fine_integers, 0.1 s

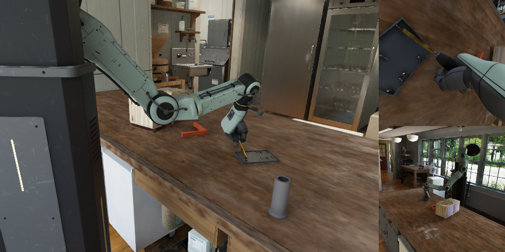R 385 -573 25, 41 -50 -76, 4 85 -53, 0, tips 44 76 123, 27 49 78, 7 48 78, -14 45 70. Base. Camera -622 -312 425, 95 -3 -32, -3 -100 2
38484,-57257,2550,-1095,26100,-7659,0,4417,7597,12332,2693,4894,7803,706,4819,7772,-1353,4510,7046,0,0,0

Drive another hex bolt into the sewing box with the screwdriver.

38879,-57154,2925,-1107,26142,-7616,0,4310,7820,12199,2707,5591,6999,761,5601,7148,-1349,5235,6496,-1,3,0
